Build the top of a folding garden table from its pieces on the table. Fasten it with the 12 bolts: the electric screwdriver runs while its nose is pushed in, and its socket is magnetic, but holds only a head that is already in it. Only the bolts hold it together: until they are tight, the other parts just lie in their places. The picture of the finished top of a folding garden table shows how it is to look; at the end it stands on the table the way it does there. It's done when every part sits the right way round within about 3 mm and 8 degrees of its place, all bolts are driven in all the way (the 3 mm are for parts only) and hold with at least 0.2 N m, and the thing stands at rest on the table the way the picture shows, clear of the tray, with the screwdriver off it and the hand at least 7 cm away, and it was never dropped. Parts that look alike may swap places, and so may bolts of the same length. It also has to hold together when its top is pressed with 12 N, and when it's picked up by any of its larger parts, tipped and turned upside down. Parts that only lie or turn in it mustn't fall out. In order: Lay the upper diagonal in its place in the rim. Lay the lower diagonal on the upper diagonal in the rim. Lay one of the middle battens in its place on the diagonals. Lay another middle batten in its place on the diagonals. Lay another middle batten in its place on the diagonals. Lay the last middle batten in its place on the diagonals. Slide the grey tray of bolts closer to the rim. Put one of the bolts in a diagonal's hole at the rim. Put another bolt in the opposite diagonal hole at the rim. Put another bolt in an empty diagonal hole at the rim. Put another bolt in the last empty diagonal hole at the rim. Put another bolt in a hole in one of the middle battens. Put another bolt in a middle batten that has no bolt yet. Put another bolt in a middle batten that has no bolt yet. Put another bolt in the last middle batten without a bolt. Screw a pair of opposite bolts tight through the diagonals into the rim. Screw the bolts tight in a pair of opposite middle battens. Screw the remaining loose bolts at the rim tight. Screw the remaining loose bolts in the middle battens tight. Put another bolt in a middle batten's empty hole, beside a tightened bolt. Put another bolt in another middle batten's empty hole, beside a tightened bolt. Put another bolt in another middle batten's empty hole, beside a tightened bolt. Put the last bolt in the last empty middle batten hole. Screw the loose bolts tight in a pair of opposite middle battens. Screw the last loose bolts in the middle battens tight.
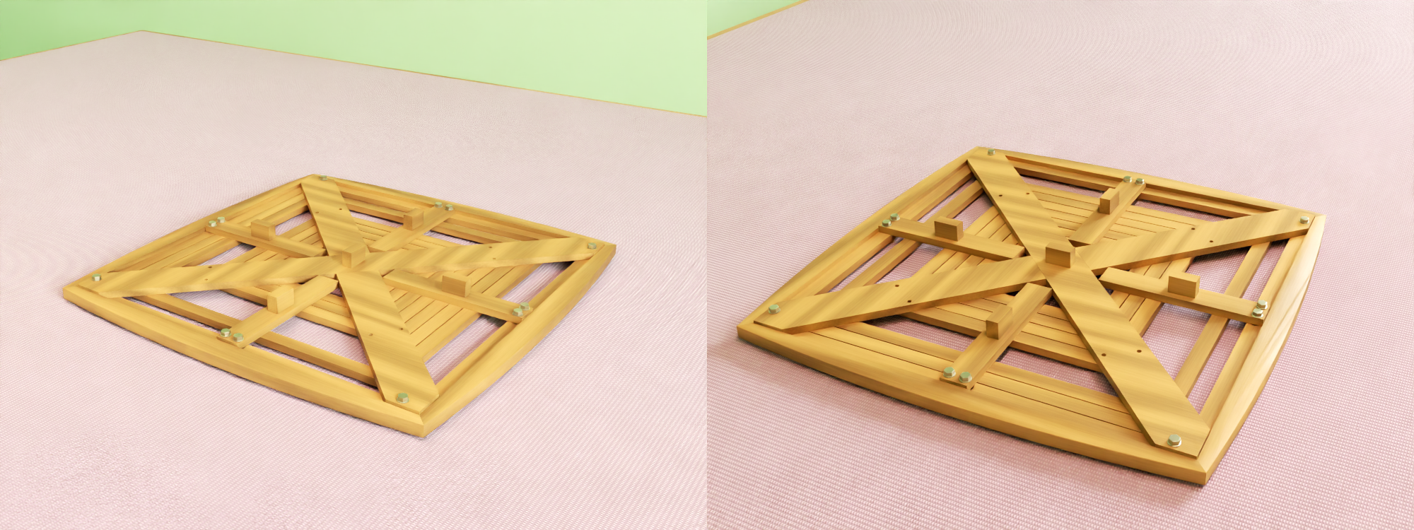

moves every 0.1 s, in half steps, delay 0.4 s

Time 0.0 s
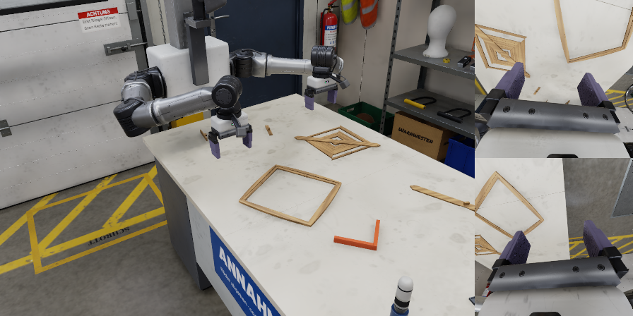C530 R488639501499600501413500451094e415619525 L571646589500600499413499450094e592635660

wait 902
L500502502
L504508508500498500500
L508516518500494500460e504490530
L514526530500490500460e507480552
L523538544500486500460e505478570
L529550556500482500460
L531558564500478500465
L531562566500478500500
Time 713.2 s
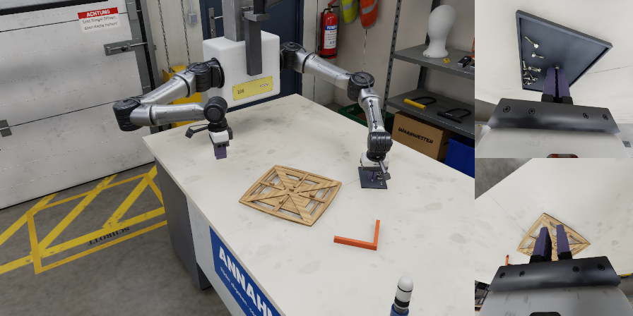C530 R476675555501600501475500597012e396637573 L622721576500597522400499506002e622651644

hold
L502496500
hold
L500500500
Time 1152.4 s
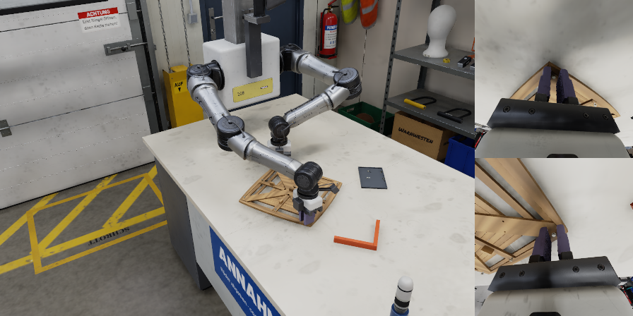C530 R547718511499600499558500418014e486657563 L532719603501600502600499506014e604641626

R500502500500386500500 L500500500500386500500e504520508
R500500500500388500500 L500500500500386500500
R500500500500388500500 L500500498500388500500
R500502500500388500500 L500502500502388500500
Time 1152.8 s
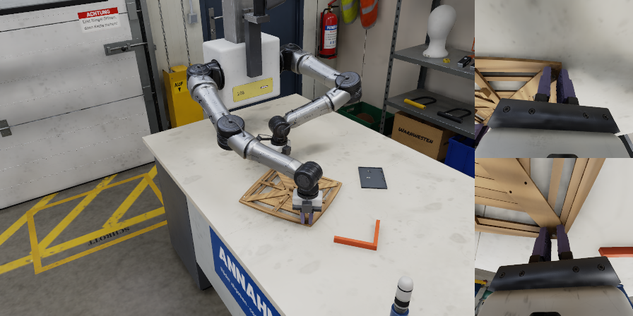C530 R548718511500600499600500490014e486656563 L531719602499600502561499580014e606646628

R500500500500388500500 L498500500500388500500
R500500500500386500500 L500500500500388500500e500526508
R500500500500386500500 L500502500500388500500
R500500500500388500500 L502500500500386500500
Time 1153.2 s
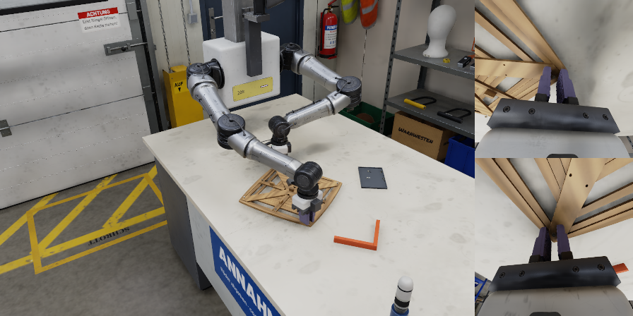C530 R549718511501600499572500569014e486655563 L532719601498600500479499598014e607652630

R500498500500388500500 L500500502500386500500
R500500500500388500500 L500500502500388500500e498530512
R500500500500388500500 L500500500500388500500
R500500500500388500500 L500500498500388500500
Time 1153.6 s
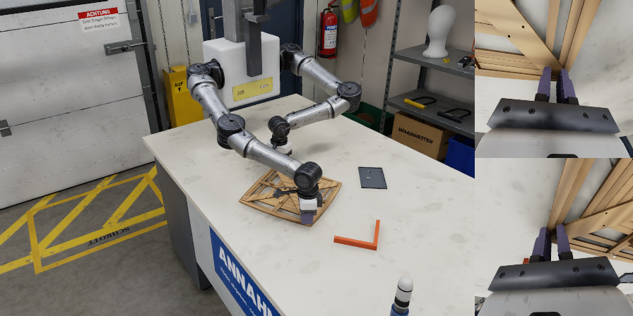C530 R549718512501600500494500600014e486655563 L533719601499600499412499548014e607658632

R500500500500386500500 L500502500500388500500e494536514
R500500500500386502500 L500502502500388500500
R500500500500388502500 L500500500500388500500
R500500500500388500500 L500500500500388500500e490536514
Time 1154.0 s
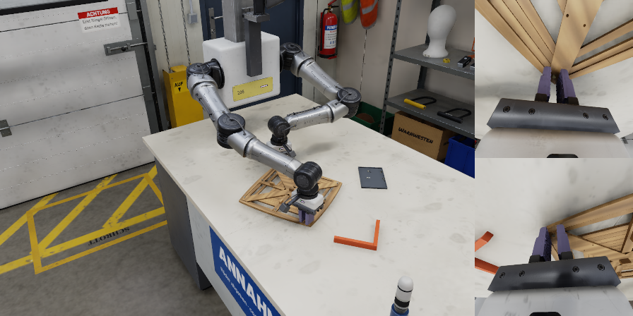C530 R548718513501600501421500562014e486654563 L534719602500600498406499465014e607665635

R500500498500410500500 L500500500500408500500
R500500498500454500500 L500500500500454500500
hold
R500500500
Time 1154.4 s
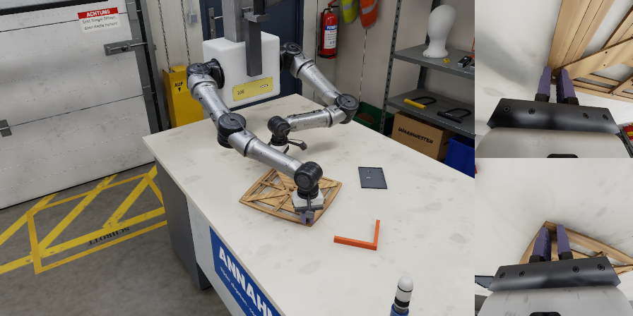C530 R547718513499600501402500480014e487654563 L534719603501600499465499406014e605674639

hold
hold
hold
hold
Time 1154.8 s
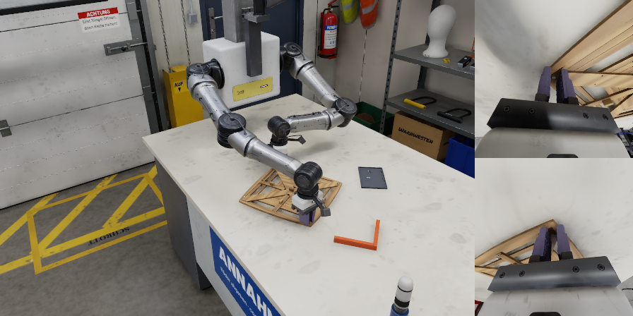C530 R547718512499600501419500442014e487654563 L533719603501600500507500400014e604678641

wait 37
L498500500500508500500
L498500500500536500500
R500500502502502500492 L498500498500554500492
L500500498500536500500
R500500500500500500500
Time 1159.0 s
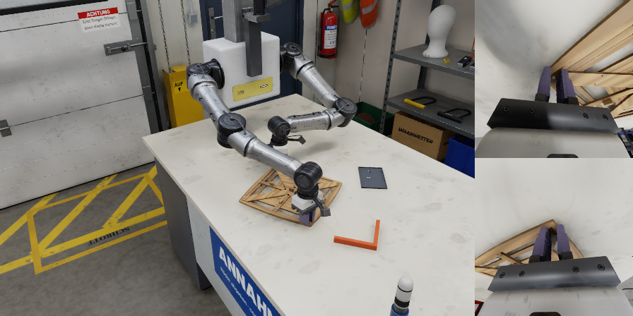C530 R547718512499600501418500442014e487654563 L533719603501600500506499400014e605678641

R500500500
hold
hold
L500500500
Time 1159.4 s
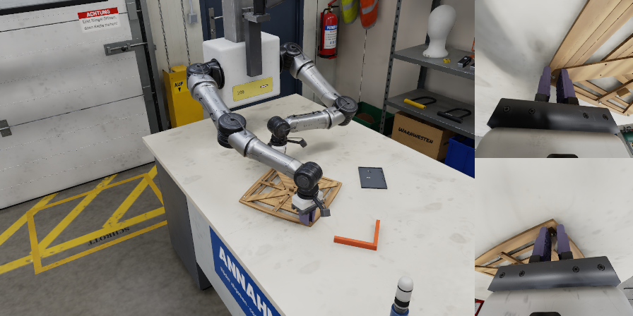C530 R547718512499600501418500443014e487654563 L533719603501600499479499402014e605676639

hold
R500500500500514500500 L500500500500514500500
R500500500500558500500 L500502500500556500500e506476490
R500502500500596500500 L500502500500596500500
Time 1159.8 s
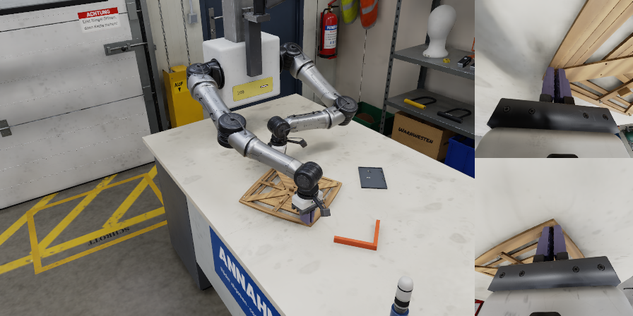C530 R547718512499600501418500443005e487654563 L533719603501600499479500402005e605676639

R500502500500610500500 L500502500500610500500
R500502500500612500500 L500502500500612500500e506462484
R500502500500612500500 L500502500500612500500
R500502500500612500500 L500502500500612500500
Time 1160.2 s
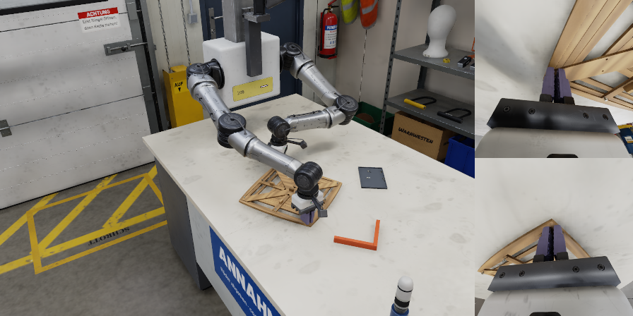C530 R547718512500600501409500460005e487654563 L533719603501600499461500408005e605673638

R500502500500612500500 L500500500500612500500
R500502500500612500500 L500500500500612500500e500462486
R500502500500612500500 L500500500500612500500
R500500500500612500500 L500500500500612500500
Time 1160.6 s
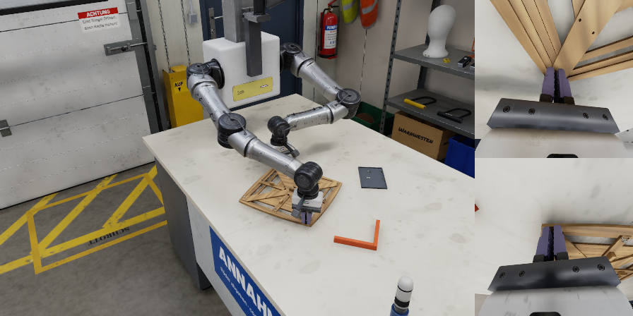C530 R548718513500600501409500542005e487654563 L533719602500600499405499469005e607665635

R500500500500612500500 L498500500500612500500
R500500500500612500500 L498502500500612500500
R500500500500612500500 L498502500500612500500e496466486
R500500500500614500500 L498502500500612500500
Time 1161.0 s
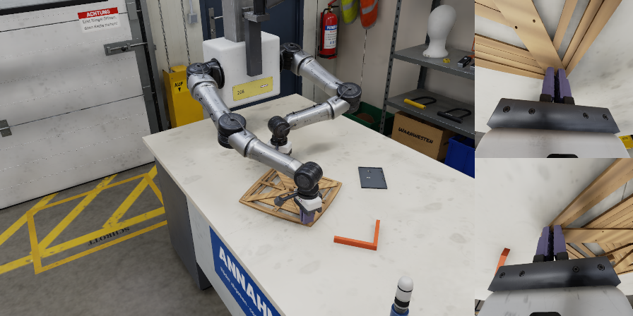C530 R549718512501600501472499596005e487654563 L533719601499600499414499552005e607657632

R500500500500612500500 L500500500500612500500
R498500500498612500500 L500500500500612500500
R498502500498612500500 L500500500500612500500
R500502500500614500500 L500500500500612500500e492472490
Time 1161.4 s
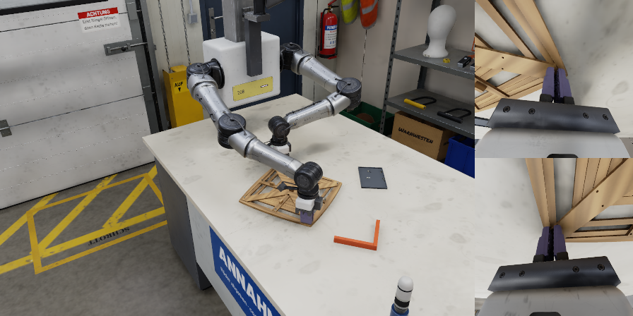C530 R549718511501600500554499584005e487655563 L532719602499600501483499598005e606651630

R500500500502614500500 L498500500500612500500
R500500502500612500500 L498500500500614500500
R500500502500612500500 L500500500500614500500
R500500502500612500500 L500500500500598500500e492478494
